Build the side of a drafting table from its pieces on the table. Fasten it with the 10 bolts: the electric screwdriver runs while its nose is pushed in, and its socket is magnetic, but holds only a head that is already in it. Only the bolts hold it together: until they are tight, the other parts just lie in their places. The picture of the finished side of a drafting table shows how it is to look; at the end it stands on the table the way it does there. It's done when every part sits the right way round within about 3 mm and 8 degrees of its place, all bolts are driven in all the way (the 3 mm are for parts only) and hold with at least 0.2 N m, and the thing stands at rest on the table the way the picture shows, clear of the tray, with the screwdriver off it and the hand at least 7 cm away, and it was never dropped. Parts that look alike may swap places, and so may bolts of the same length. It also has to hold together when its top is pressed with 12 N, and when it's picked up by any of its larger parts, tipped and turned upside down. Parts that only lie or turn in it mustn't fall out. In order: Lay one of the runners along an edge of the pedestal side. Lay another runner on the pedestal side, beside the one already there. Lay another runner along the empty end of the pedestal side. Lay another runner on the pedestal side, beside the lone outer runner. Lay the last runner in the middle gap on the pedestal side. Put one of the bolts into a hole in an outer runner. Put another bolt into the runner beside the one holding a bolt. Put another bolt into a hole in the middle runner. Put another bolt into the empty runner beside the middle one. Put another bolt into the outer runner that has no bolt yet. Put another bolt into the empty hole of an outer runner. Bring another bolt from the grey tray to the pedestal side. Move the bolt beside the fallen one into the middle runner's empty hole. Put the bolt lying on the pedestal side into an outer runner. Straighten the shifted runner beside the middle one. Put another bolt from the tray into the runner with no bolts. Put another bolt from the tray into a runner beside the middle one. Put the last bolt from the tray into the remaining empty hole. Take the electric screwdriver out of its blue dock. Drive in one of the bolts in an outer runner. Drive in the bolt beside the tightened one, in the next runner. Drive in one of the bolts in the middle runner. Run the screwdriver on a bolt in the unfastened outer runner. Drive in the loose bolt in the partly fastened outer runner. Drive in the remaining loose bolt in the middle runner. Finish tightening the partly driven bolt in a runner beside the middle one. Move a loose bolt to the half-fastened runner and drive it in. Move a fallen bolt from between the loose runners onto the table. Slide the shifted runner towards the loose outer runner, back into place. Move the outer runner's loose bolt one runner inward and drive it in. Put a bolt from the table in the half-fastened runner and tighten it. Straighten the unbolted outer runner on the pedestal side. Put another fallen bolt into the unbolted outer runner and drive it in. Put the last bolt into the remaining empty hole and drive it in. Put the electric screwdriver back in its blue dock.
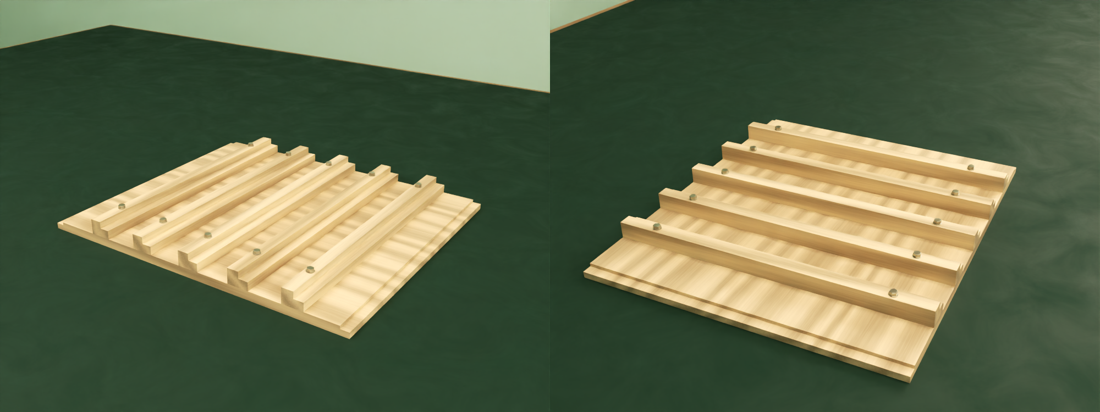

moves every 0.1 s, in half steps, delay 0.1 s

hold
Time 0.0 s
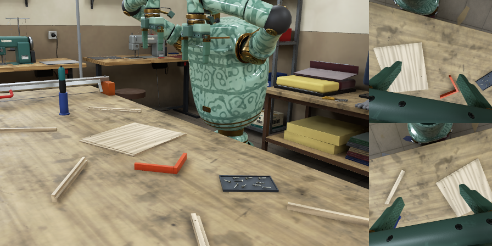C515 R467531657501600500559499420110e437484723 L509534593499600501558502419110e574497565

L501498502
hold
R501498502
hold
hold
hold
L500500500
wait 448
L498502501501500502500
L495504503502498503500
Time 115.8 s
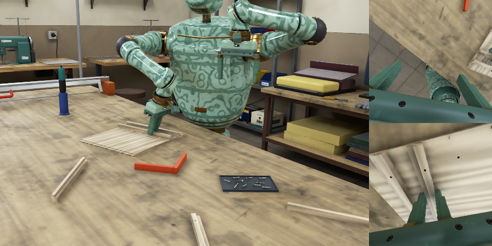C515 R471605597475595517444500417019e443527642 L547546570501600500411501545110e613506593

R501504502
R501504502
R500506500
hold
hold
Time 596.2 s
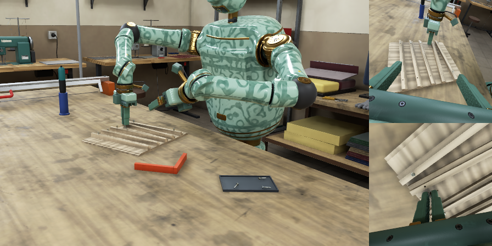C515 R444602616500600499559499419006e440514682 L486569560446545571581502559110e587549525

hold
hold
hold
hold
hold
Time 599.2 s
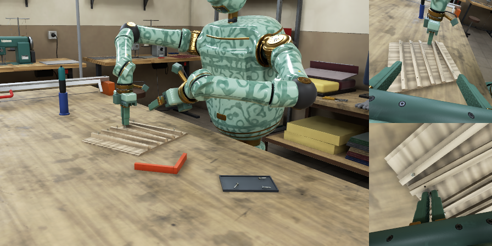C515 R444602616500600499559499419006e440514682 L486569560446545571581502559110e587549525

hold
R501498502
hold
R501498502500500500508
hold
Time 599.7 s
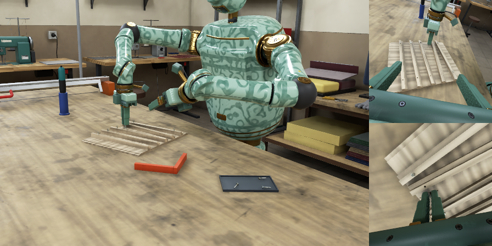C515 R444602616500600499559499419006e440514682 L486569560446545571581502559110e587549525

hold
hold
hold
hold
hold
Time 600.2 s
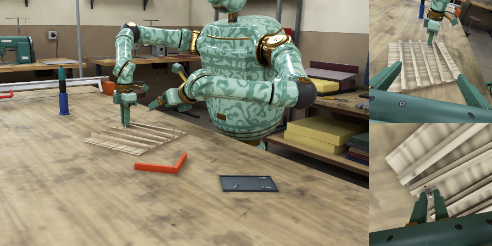C515 R444602616500600499559499419014e440514682 L486569560446545571581502559110e587549525

hold
hold
hold
hold
hold
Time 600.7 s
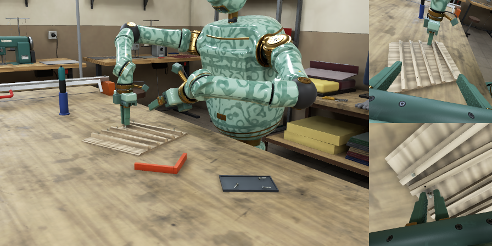C515 R444602616500600499559499419014e440514682 L486569560446545571581502559110e587549525

hold
hold
hold
hold
R500500500500508500500
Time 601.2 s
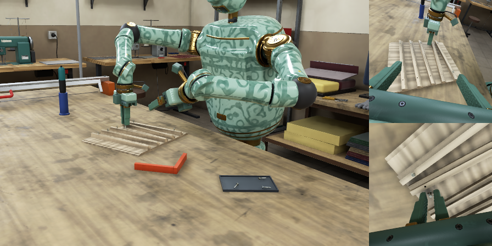C515 R444602616500600499559499419014e440514682 L486569560446545571581502559110e587549525

R500500500500522500500
R502498499500540500500
R501498502500558500500
R501498502500578500500
R501498502500592500500e498502501
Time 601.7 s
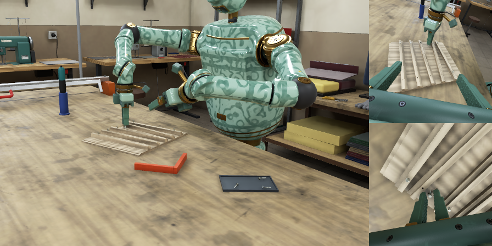C515 R443602616500600500528499404014e440515682 L486569560446545571581502559110e587549525

R500498500500600500500
R500500500500602500500
R500498500500602500500
R501498502500602500500
R501500502498602501500
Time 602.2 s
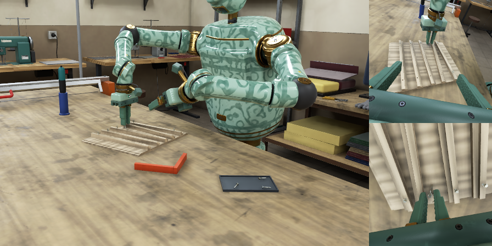C515 R442602616500600500441500419014e440517683 L487569560446545571581502559110e587549525

R501502502500602500500
R500500500500602500500
R500498500500602500500
R500498500500602500500
R501500502500602500500
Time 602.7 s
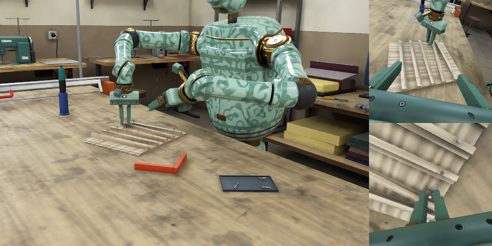C515 R442602617500600500400500500014e439521684 L486569560446545571581502559110e587549525

R501500502501602502500
R503498501501602502500
R503498501500602500500
R501498502500602500500
R500500500500602500500
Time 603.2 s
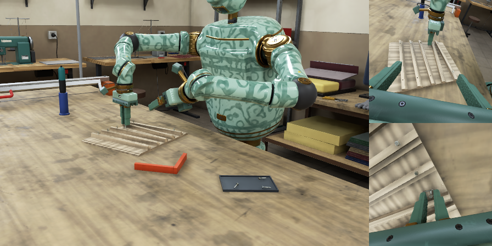C515 R443602618500600501440499580014e439525686 L486569560446545571581502559110e587549525

R500500500500602500500e501510502
R500500500500602500500
R501498502500602500500
R501500502500602500500
R500500500500602500500
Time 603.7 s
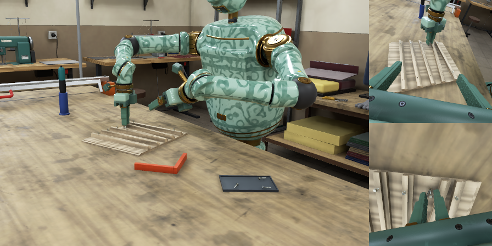C515 R444602618501600501530499596014e439528687 L486569560446545571581502559110e587549525

R502498499501602502500
R503498501501602502500
R503498501500592500500
R501500502500580500500
R501500502500562500500
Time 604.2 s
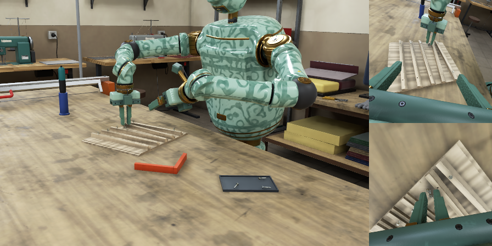C515 R444602617501600500593499538014e439533688 L486569560446545571581502559110e587549525

R500500500500544500500
R500498500500524500500
hold
hold
hold
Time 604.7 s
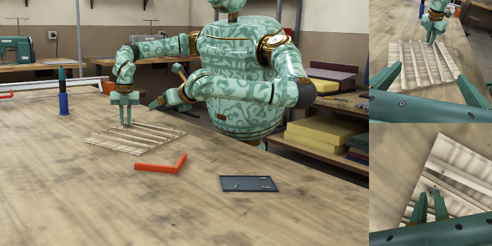C515 R444602617501600500599499511014e439536688 L486569560446545571581502559110e587549525

R501500502
hold
hold
hold
hold
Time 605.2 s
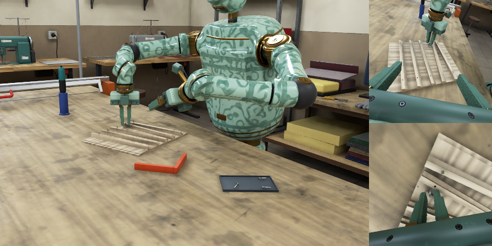C515 R444602617501600500599499511014e439536689 L486569560446545571581502559110e587549525

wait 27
R500498500500500500496
hold
R500498500500500500497
hold
R501500502500500500497
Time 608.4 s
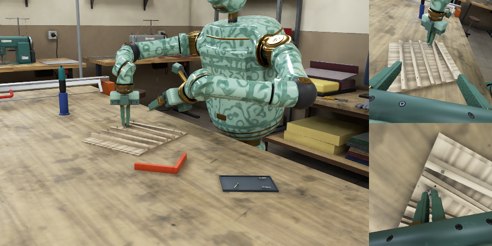C515 R444602617501600500599499511007e439536688 L486569560446545571581502559110e587549525

hold
hold
hold
hold
hold
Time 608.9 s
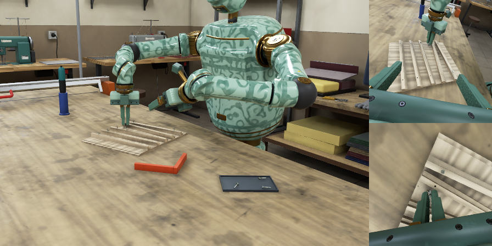C515 R444602617501600500599499511006e439536689 L486569560446545571581502559110e587549525

hold
hold
R501500502500498500500
R500500500500490500500
R500500500500476500500
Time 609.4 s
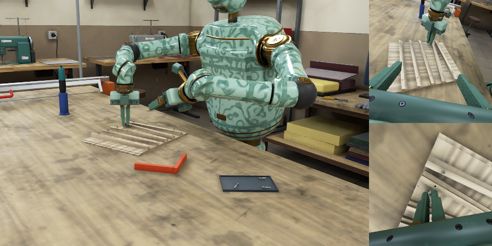C515 R444602617501600500599499512006e439536689 L486569560446545571581502559110e587549525

R501500502500460500500
R501500502500448500500
R501500502500434500500
R500500500500426500500
R500500500500422500500
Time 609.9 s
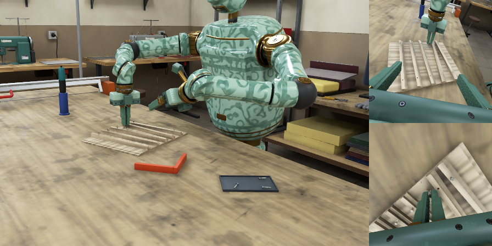C515 R444602617501600501583499555006e439534688 L487569560446545571581502559110e587549525

R500498500500420500500
R500500500500420500500
R500500500500422500500
R500500500498422501500e499478496
R500500500498420501500
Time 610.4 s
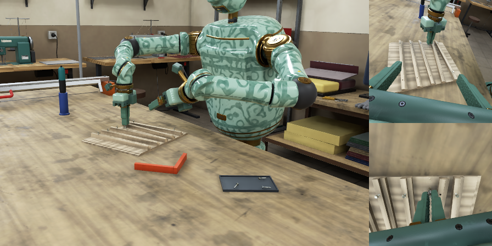C515 R444602618501600501526498596006e439530687 L487569560446545571581502559110e587549525

R500500500500420500500
R500500500500420500500
R500500500500422500500
R500500500498422501500
R500500500498420501500
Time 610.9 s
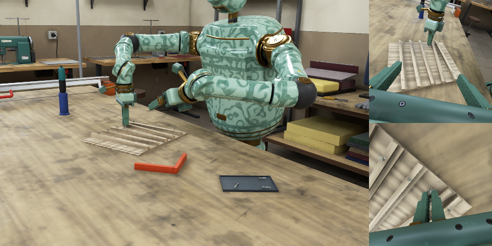C515 R443602618500600501455499589006e439525686 L487569560446545571581502559110e587549525

R500500500500420500500
R500500500500422500500
R500500500498422501500
R500500500498420501500
R500500500500420500500
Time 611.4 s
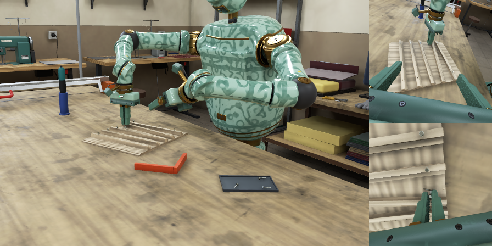C515 R442602617500600500407499537006e439522685 L487569560446545571581502559110e587549525

R500500500500422500500
R500500500498422501500
R500500500498420501500
R500500500500420500500
R500500500500422500500
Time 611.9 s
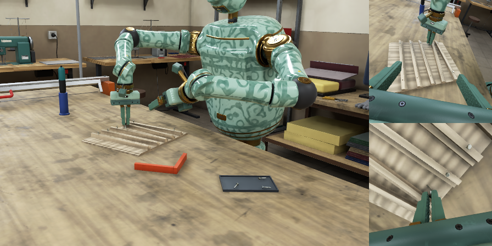C515 R442602617499600500406499466006e439520684 L487569560446545571581502559110e587549525

R500500500500422500500
R500500500500420500500
R500500500500420500500
R500500500500420500500
R500500500500422500500
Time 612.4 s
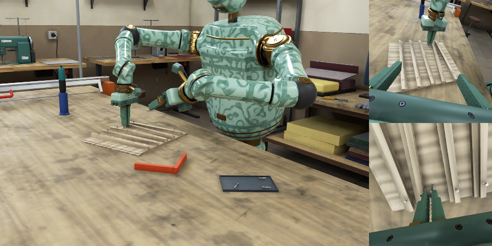C515 R443602616500600500453500412006e440517683 L487569560446545571581502559110e587549525

R502500499500422500500
R502500499498422501500
R502500499500420500500
R500500500500424500500
R500500500499432498500
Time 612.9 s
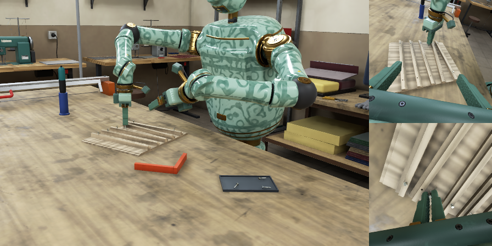C515 R443602616500600500523500403006e440515682 L486569560446545571581502559110e587549525

R500500500499444498500
R500500500500460500500
R502500499500476500500
R500500500500488500500
hold
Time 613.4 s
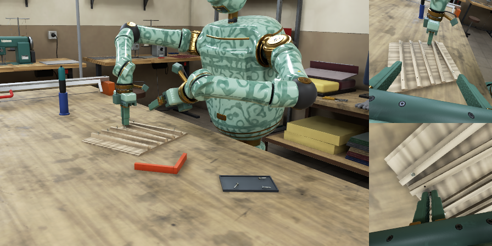C515 R444602616501600500558499419006e440514682 L487569560446545571581502559110e587549525

hold
hold
hold
hold
R500498500
hold
R500496500
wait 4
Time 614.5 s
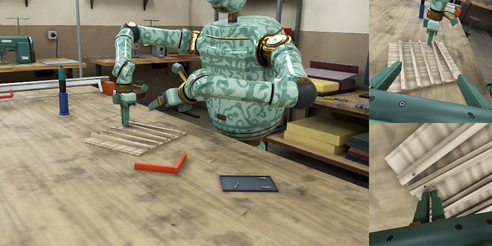C515 R443602616501600500559499419006e440514682 L486569560446545571581502559110e587549525

hold
hold
hold
hold
R503498501
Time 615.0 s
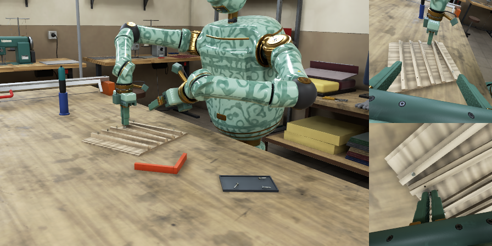C515 R443602616501600500559499419006e440514682 L486569560446545571581502559110e587549525

hold
hold
R503498501500500500508
hold
hold
hold
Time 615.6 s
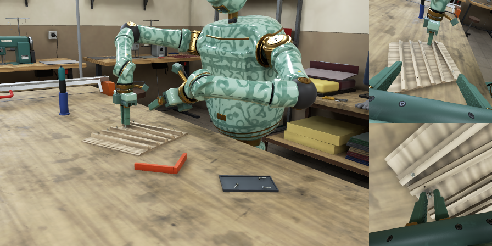C515 R444602616501600500559499419014e440514682 L487569560446545571581502559110e587549525

hold
hold
hold
hold
hold
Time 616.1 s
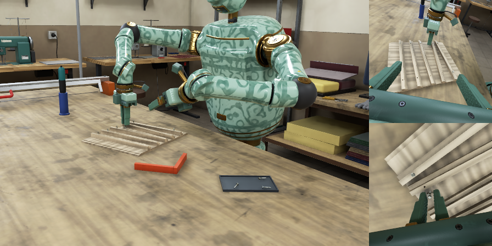C515 R444602616501600500559499419014e440514682 L486569560446545571581502559110e587549525

R500500500
R500500500500502500500
R501500502500512500500
R501498502500526500500
R501498502500546500500
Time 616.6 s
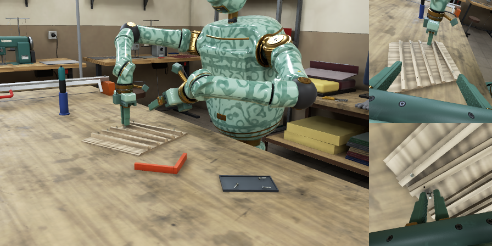C515 R444602616501600500554499416014e440514682 L486569560446545571581502559110e587549525

R500498500500564500500
R501500502500582500500
R501500502501596502500e499502503
R501498502500602500500
R500498500498602501500
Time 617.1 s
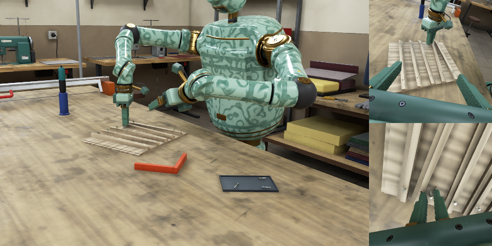C515 R443602616500600500487500401014e440516682 L486569560446545571581502559110e587549525

R500498500498602501500
R501500502500602500500
R500498500500602500500
R500500500500602500500
R501500502500602500500
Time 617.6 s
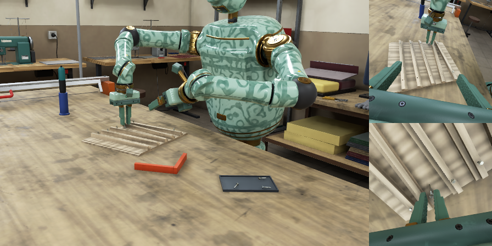C515 R442602616499600500413499451014e440518684 L486569560446545571581502559110e587549525

R501500502500602500500
R500498500500602500500
R501498502500602500500
R501498502500602500500
R503500501500602500500e498508501
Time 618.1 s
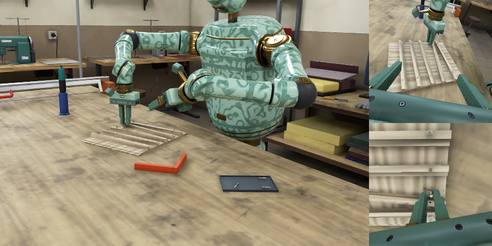C515 R442602617500600500409500541014e439522685 L486569560446545571581502559110e587549525

R502500499500602500500
R502498499501602502500
R501498502500602500500
R501498502500602500500
R500500500500602500500
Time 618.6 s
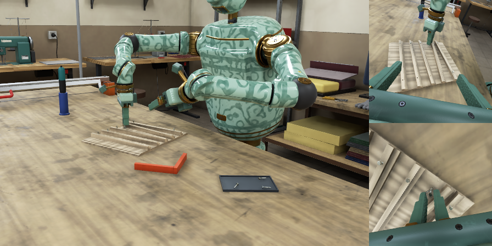C515 R443602618500600501479499598014e439525686 L487569560446545571581502559110e587549525

R500500500500602500500
R501500502500602500500
R501498502500602500500
R500498500500602500500
R500500500500600500500
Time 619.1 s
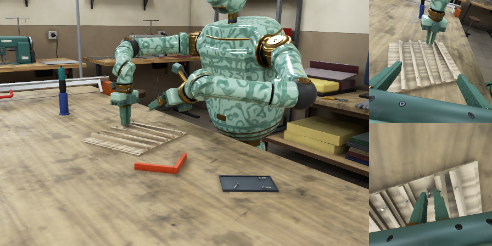C515 R444602617501600500567499575014e439530688 L486569560446545571581502559110e587549525

R500500500500588500500
R501500502500576500500
R501498502500556500500
R501500502500536500500
R501500502500520500500
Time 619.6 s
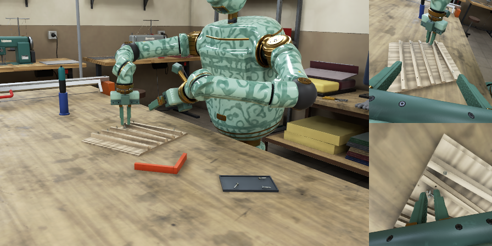C515 R444602617501600500599499516014e439535689 L486569560446545571581502559110e587549525

hold
hold
R502498499
hold
hold
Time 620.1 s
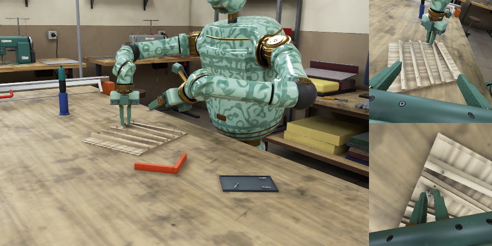C515 R444602617501600500599499510014e439536689 L486569560446545571581502559110e587549525

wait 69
R498500501
hold
hold
R501498502500500500496
hold
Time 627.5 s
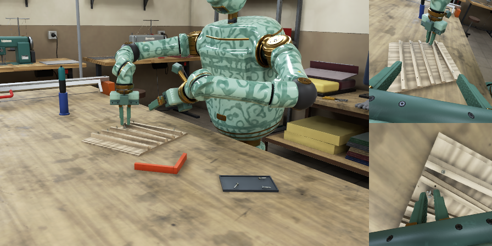C515 R444602617501600500599499510014e439536689 L486569560446545571581502559110e587549525

R500498500500500500497
hold
R500498500500500500497
hold
hold
hold
